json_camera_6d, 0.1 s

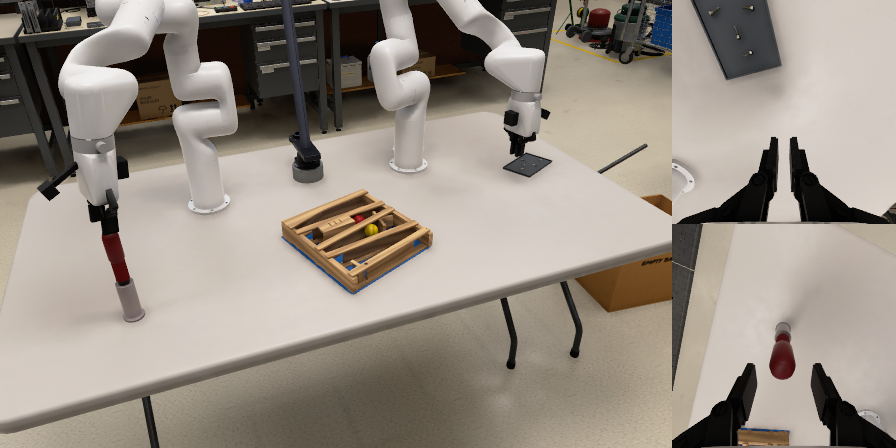R -471 -13 1123, -7 89 45, -65 -39 65, 58. L 538 -229 1643, 4 85 53, 51 44 -74, 12. Camera 833, -4 -84 -53
{"right": {"position": [-0.471, -0.013, 1.123], "rotation": [-0.752, 0.250, -0.610, -0.655, -0.386, 0.650], "gripper": 0.058}, "left": {"position": [0.538, -0.229, 1.643], "rotation": [0.857, -0.300, 0.420, 0.514, 0.435, -0.739], "gripper": 0.012}}

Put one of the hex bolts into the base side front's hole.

{"right": {"position": [-0.471, -0.013, 1.123], "rotation": [-0.753, 0.249, -0.609, -0.654, -0.387, 0.650], "gripper": 0.058}, "left": {"position": [0.567, -0.253, 1.679], "rotation": [0.856, -0.305, 0.418, 0.516, 0.437, -0.737], "gripper": 0.012}}
